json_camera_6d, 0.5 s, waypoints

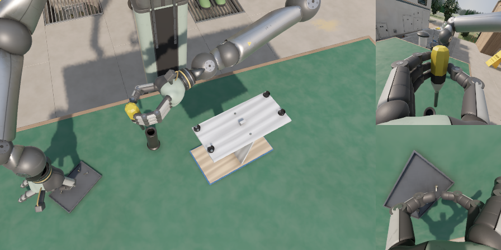R -416 207 851, -11 50 86, -98 9 -17, 9, tips 0 -14 129, 23 103 129, 0 12 131, -23 102 129. L -139 -36 715, -80 57 -19, -60 -76 25, 27, tips 0 24 144, 23 -20 146, 0 -20 146, -23 -20 147. Base. Camera 1634, 2 -49 -87
{"right": {"position": [-0.416, 0.207, 0.851], "rotation": [0.166, 0.862, -0.480, -0.980, 0.091, -0.175], "gripper": 0.009, "thumb": [0.000, -0.014, 0.129], "index": [0.023, 0.103, 0.129], "middle": [0.000, 0.012, 0.131], "ring": [-0.023, 0.102, 0.129]}, "left": {"position": [-0.139, -0.036, 0.715], "rotation": [-0.003, -0.316, -0.949, -0.598, -0.760, 0.255], "gripper": 0.027, "thumb": [0.000, 0.024, 0.144], "index": [0.023, -0.020, 0.146], "middle": [0.000, -0.020, 0.146], "ring": [-0.023, -0.020, 0.147]}, "base": [0.000, 0.000, 0.000]}

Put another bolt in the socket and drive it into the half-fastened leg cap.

{"right": {"position": [-0.415, 0.214, 0.866], "rotation": [0.166, 0.862, -0.479, -0.980, 0.092, -0.175], "gripper": 0.009, "thumb": [0.000, -0.014, 0.129], "index": [0.023, 0.103, 0.129], "middle": [0.000, 0.012, 0.130], "ring": [-0.023, 0.103, 0.129]}, "left": {"position": [-0.139, -0.037, 0.714], "rotation": [-0.002, -0.316, -0.949, -0.598, -0.760, 0.254], "gripper": 0.012, "thumb": [0.000, 0.000, 0.135], "index": [0.023, -0.007, 0.142], "middle": [0.000, -0.008, 0.142], "ring": [-0.023, -0.004, 0.141]}, "base": [0.000, 0.000, 0.000]}
